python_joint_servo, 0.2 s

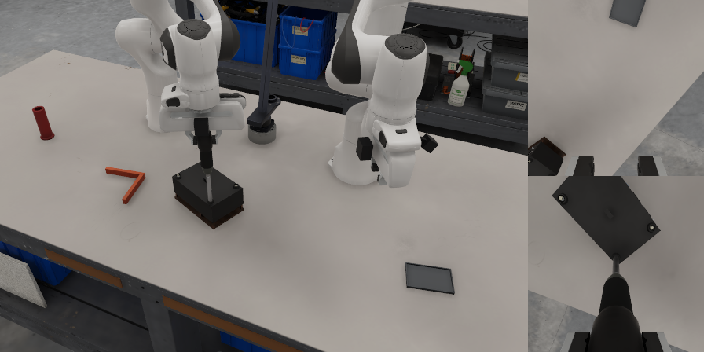R joints 21 9 26 114 -4 59 21, 464 52 1051, -2 0 -100, -45 89 1, 37. L joints -3 -21 -13 141 -5 60 -71, 469 479 1090, 0 0 -100, 86 51 0, 32. Camera 1274 567 1697, -71 -31 -63, -41 91 1
right.servo_j([0.365, 0.152, 0.446, 1.997, -0.068, 1.032, 0.370])
right.gripper.move(0.037)
left.servo_j([-0.046, -0.375, -0.221, 2.460, -0.093, 1.051, -1.236])
left.gripper.move(0.032)

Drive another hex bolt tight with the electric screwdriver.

right.servo_j([0.365, 0.155, 0.445, 2.002, -0.070, 1.027, 0.373])
right.gripper.move(0.001)
